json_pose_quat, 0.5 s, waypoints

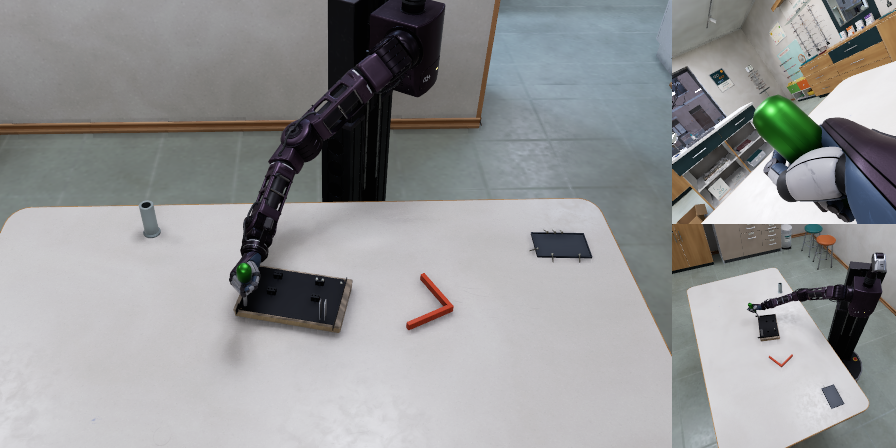R 106 -824 165, 85 -46 -23, -47 -88 4, 0, tips 30 54 86, 17 31 58, 5 30 58, -8 26 54, -18 25 52. Base. Camera 819 -1646 1328, -39 64 -66, 85 53 1
{"arm": {"position": [0.106, -0.824, 0.165], "rotation": [0.164, 0.765, -0.178, 0.597], "gripper": 0.000, "thumb": [0.030, 0.054, 0.086], "index": [0.017, 0.031, 0.058], "middle": [0.005, 0.030, 0.058], "ring": [-0.008, 0.026, 0.054], "little": [-0.018, 0.025, 0.052]}, "base": [0.000, 0.000, 0.000]}

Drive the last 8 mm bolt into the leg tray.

{"arm": {"position": [0.088, -0.807, 0.176], "rotation": [0.200, 0.712, -0.151, 0.655], "thumb": [0.029, 0.055, 0.085], "index": [0.018, 0.039, 0.046], "middle": [0.004, 0.040, 0.049], "ring": [-0.009, 0.036, 0.046], "little": [-0.019, 0.033, 0.040]}}
